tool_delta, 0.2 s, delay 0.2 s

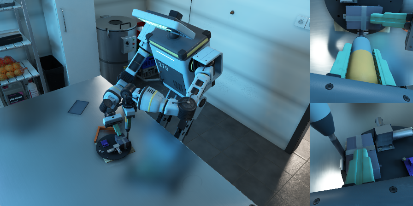R -160 1046 1076, 47 38 -79, -86 -1 -52, 0. L -107 944 1067, -4 100 -2, -33 0 94, 34. Base. Camera 1113, 3 60 80, 100 -5 0

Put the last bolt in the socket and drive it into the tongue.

R482498505501495501500 L501500495500501500466 B500500500
